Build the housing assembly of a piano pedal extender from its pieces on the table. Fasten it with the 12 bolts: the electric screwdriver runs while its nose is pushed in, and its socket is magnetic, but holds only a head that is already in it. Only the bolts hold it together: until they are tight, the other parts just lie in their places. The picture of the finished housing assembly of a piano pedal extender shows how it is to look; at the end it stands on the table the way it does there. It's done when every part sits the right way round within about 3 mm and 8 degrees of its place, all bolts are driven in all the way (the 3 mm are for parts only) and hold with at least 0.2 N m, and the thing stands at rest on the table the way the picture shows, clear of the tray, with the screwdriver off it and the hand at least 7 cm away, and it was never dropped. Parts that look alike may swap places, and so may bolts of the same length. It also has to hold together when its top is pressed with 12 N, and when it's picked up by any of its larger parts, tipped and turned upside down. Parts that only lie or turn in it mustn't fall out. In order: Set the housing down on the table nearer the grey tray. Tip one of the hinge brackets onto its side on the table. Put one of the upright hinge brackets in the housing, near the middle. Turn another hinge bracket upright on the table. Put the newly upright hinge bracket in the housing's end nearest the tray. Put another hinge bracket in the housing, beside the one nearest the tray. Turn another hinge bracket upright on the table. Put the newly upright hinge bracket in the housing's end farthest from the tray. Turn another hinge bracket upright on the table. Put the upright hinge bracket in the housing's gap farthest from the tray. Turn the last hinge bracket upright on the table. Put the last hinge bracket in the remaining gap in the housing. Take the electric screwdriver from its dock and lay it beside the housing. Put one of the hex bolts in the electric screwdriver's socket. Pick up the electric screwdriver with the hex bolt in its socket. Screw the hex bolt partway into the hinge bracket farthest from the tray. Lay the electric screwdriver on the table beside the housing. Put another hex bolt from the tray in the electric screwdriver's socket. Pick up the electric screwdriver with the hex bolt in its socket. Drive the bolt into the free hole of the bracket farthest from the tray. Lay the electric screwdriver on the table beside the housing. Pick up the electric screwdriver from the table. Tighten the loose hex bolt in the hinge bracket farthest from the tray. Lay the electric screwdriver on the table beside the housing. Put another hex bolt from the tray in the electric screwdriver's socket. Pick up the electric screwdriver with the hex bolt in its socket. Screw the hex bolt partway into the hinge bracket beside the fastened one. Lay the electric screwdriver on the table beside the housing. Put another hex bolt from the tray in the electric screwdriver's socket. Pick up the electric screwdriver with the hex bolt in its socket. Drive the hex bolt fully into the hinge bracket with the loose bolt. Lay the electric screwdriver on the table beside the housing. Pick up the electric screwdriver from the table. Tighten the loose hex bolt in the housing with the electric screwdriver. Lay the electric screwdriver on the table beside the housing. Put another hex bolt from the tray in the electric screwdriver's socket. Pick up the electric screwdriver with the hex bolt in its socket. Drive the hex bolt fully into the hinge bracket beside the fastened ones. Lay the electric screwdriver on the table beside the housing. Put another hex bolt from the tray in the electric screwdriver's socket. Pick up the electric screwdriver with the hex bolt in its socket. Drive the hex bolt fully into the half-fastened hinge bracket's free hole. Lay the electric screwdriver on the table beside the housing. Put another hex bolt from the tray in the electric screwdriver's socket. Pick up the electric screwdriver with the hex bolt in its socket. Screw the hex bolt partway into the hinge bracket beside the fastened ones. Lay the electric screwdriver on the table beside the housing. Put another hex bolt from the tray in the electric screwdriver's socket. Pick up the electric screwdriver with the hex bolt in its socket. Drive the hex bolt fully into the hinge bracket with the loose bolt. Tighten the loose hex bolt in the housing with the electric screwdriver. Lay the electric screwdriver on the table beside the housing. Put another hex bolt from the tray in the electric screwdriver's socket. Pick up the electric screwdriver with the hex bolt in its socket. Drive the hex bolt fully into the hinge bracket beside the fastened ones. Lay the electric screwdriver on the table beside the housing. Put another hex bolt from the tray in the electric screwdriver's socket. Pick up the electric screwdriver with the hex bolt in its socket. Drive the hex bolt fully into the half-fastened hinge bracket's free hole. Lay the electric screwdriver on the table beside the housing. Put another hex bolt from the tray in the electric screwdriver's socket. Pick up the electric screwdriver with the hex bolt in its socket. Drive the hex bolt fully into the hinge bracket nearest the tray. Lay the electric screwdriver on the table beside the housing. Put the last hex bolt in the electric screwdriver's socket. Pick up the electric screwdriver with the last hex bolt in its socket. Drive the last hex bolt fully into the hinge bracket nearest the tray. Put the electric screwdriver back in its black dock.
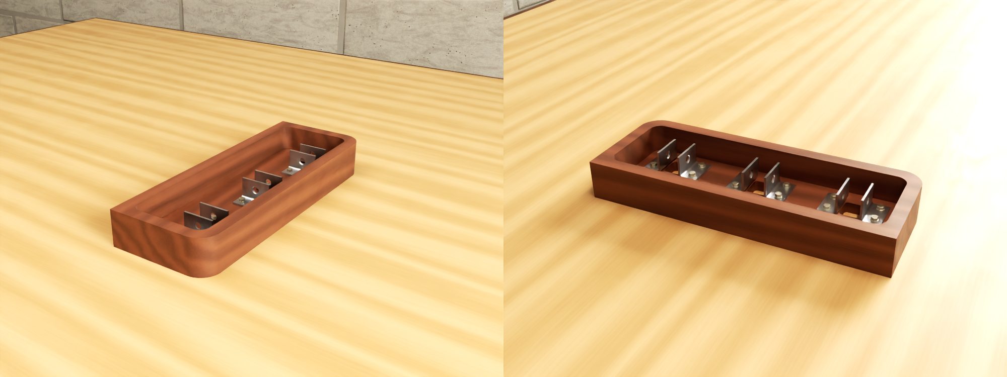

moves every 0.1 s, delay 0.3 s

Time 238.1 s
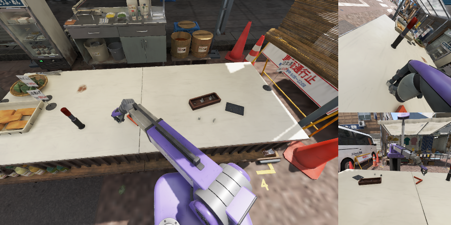C554 R411703383500600499402500522000t516542621i524556621m507555623r492530567l483531560e455647362 E495554

B502428500
B501426500
B501424500
B501426501
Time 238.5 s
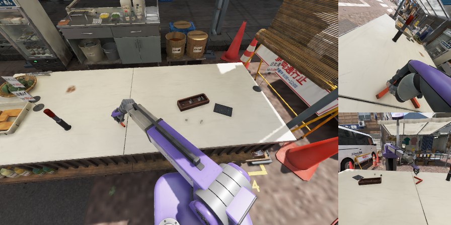C554 R411703380499600499402500521000t516542621i524556621m507555622r492530567l483531560e455647360 E495554

B502429501
B502431500
B502434500
Rt500505498 B501439500
